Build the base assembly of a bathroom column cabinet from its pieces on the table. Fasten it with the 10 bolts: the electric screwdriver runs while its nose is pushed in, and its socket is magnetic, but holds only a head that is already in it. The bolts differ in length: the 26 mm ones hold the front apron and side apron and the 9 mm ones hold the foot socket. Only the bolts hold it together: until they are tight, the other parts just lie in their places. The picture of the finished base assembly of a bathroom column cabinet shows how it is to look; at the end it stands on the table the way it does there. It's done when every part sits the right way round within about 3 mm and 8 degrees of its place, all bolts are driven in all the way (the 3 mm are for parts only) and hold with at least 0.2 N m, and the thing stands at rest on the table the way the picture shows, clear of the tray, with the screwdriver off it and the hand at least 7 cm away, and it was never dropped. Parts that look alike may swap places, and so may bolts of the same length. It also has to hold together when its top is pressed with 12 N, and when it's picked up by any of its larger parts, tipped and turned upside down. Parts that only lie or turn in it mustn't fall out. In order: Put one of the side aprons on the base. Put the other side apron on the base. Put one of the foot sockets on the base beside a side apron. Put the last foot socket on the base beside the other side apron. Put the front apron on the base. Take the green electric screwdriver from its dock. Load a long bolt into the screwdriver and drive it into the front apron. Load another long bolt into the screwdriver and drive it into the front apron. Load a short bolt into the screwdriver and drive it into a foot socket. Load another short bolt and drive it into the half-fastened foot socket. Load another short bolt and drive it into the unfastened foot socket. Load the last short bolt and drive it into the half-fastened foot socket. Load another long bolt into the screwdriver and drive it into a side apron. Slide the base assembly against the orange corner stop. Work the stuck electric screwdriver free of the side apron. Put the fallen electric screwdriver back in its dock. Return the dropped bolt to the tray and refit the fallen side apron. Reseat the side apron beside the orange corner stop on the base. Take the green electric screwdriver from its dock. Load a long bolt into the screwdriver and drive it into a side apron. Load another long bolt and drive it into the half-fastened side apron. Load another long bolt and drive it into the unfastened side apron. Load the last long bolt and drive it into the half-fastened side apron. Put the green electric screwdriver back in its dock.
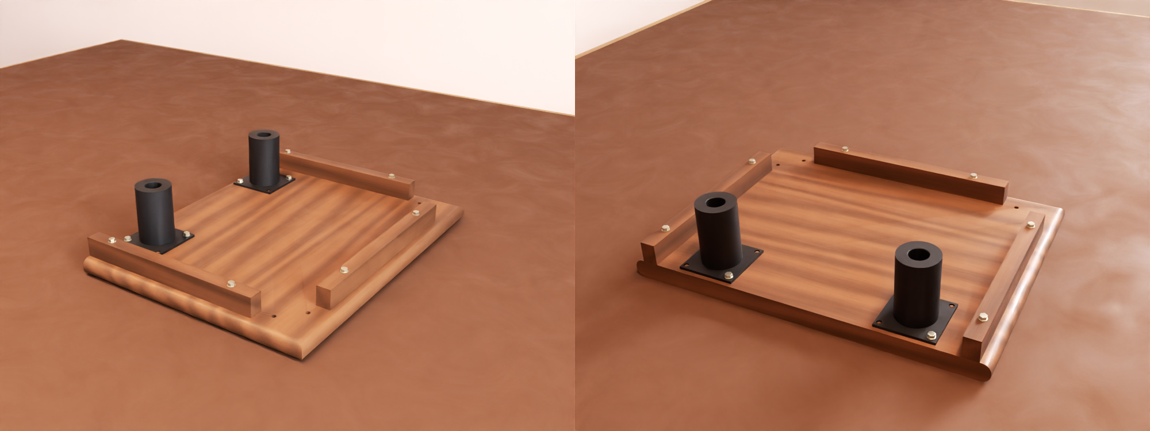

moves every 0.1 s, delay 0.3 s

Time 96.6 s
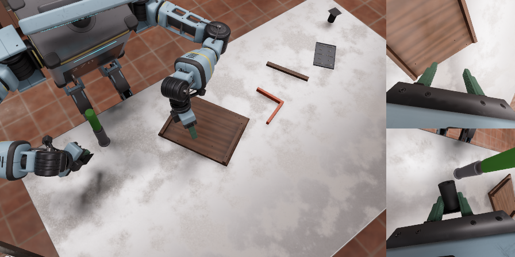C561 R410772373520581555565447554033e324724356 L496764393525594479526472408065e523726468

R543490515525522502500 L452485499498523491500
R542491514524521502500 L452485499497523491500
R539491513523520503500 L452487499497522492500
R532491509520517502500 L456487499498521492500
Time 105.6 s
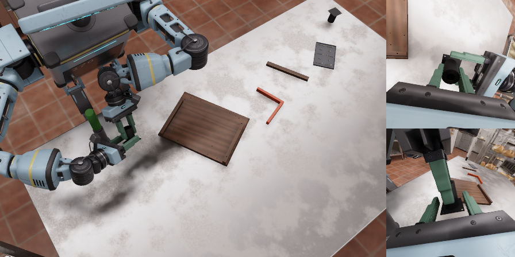C561 R448762385561529574576451457056e339736354 L447760385523582448439470427033e504718446

R474492474494498504500 L500498501500499500500
R466495473485496509500e482472500 L501495504500498501500
R462499476477494513500 L507495504501494502500e503496503
R460501481473493516500e485467503 L520501502502487505500
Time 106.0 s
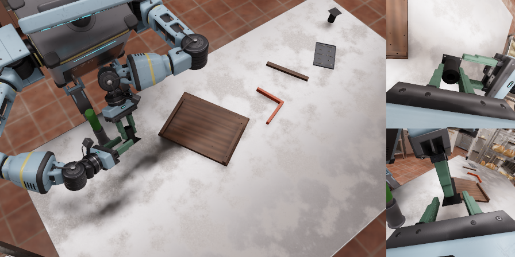C561 R441759377560534573577451460056e333732355 L447760385523582448439470426033e504718446

R460502484471492518500 L533508499502480508500e514507511
R459504485470492519500 L544514499503475510500
R459497484470492518500 L549511498503472511500
R458500485470492518500 L550516499504471512500
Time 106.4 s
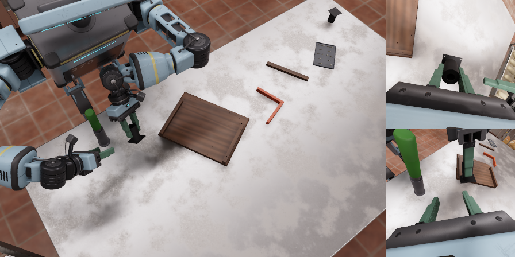C561 R423759369541571558590460486056e326718356 L455761386526585455457468416033e507720449

R460499485472492517500 L550516498503470511500
R466498487475493515500 L550516498504470511500
R474498490480495512500 L549516497504471511500
R483498493487497509500 L548515498503471511500e508508512
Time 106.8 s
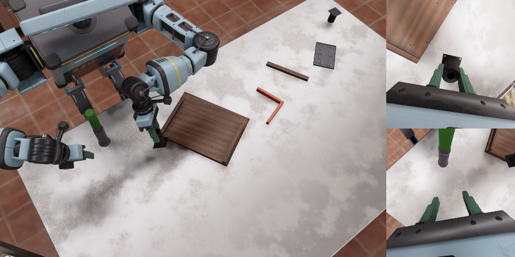C561 R405759362514596523598483510056e321709359 L477767385527592471503469405033e515726457

R490500496493498505500 L546515498503471511500
R496501498 L546516497503471511500
R499501499499499501500 L545517498503472511500
R500500500 L542513498502474510500
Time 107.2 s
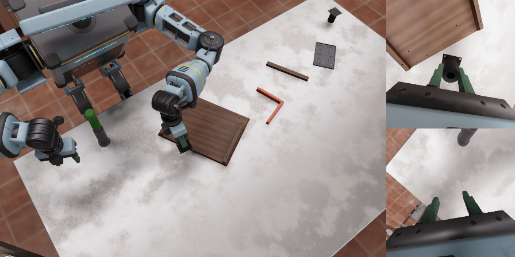C561 R397758358501600502598499517056e319706360 L499774384519597487550479416033e518730461

L536511498502477509500
L529508497502482507500
L521505497502486505500
L513503498501491503500
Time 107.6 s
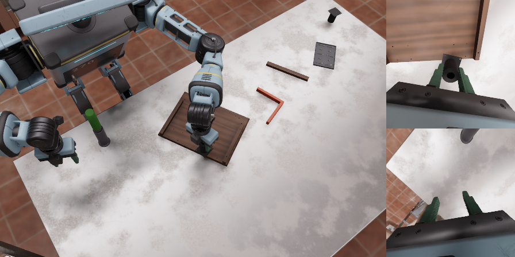C561 R397758358500600501598500518056e319706360 L517780384506600497581493442033e518734462

L507502500500495501500
L503501500
L501500500
hold
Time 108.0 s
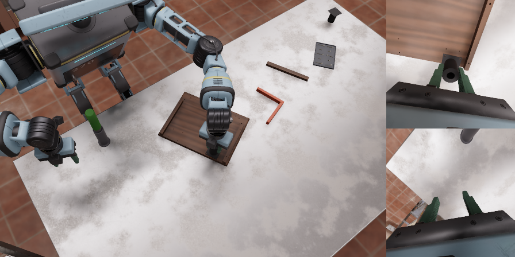C561 R397758358500600501598500518056e319706360 L524782383501600499589499455033e516734460

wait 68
L501503501
L501506502
L501510504501499501500
L500512505
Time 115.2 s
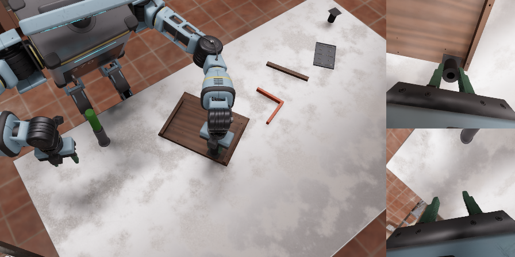C561 R397758358500600501598500518056e319706360 L524782383501600499589499455033e516734460

L500510504500499500500
L501506503
hold
hold
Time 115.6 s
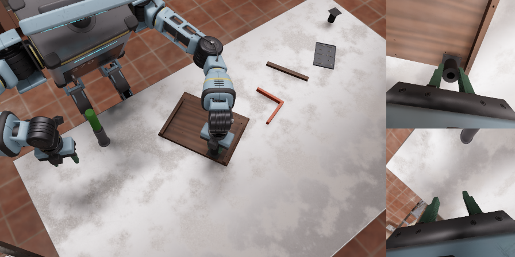C561 R397758358500600501598500518056e320706360 L525787385500600500590500456033e517737461

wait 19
L500501501
L500503501
L501504500
L500504500
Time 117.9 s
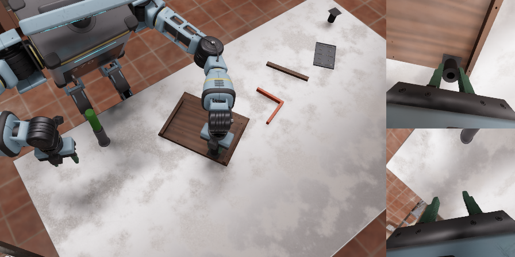C561 R397758358500600501598500518056e319706360 L525788385500600500590500457033e517737462

L500504500
hold
L500504499
hold
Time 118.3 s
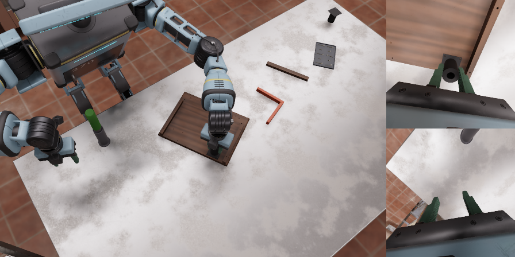C561 R396758358500600501598500518056e320706360 L525789386500600500590500457033e517738462

hold
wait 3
Le496513500
hold
hold
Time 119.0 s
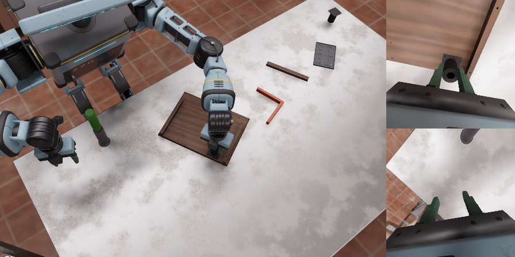C561 R396758358500600501598500518056e320706360 L525789386500600501590500457033e517738462

hold
hold
hold
hold
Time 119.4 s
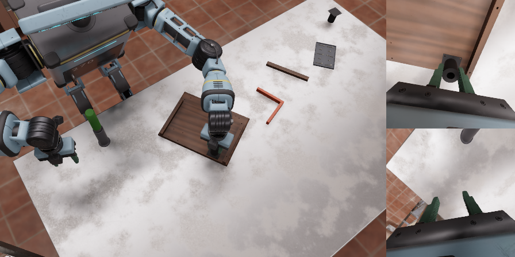C561 R396758358500600501598500518056e319706360 L525789386500600500590500457033e516741461

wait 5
L500504499499500500514
L500503499499500500513
L500502499500500500517
L499495500
L498490500499500500512
L500482499
L501476498500500500506
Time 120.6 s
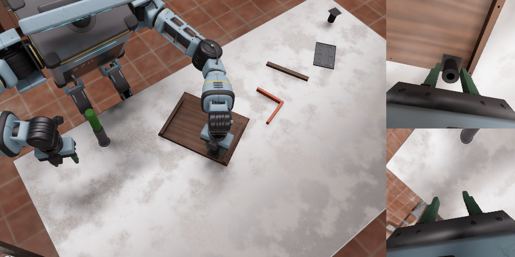C561 R397758358500600501598500518056e319706360 L525790385500600501590500457050e516741461

L501474499
L501478501
L501484501
L500491501
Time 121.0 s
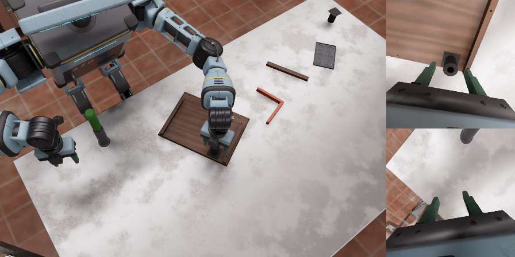C561 R397758358500600501598500518056e319706360 L525781385501600500590499457068e517736461

L499496500
L500498500
hold
L500500500
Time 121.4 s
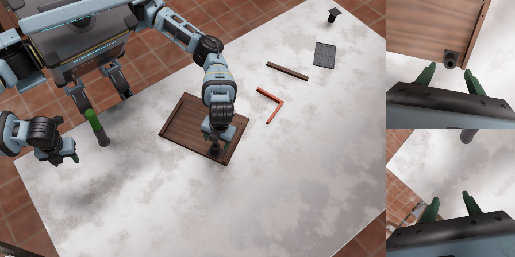C561 R397758358500600501598500518056e319706360 L525775385501600500590500457068e517734461

hold
hold
hold
hold
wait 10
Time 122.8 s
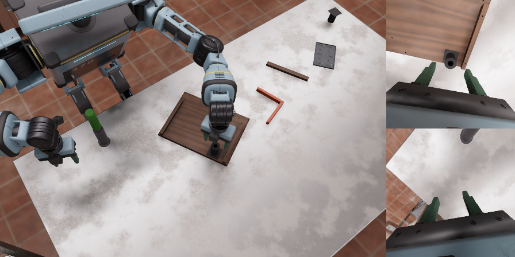C561 R397758358500600501598500518056e319706360 L525775385501600500590500457068e517734461

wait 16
R501500500
R504500502
R508500505
R515499510
R522499514
R526501516
R528502516e529492495
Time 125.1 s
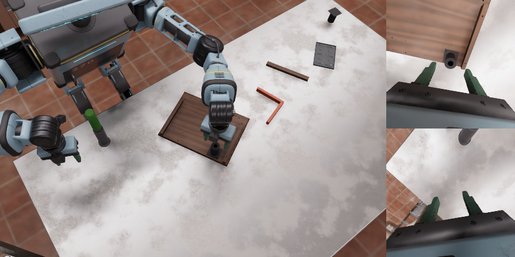C561 R400758360500600501598500518056e323705359 L525775385501600500590500457068e517734461

R525502515
R519501512
R513499508
R507499505
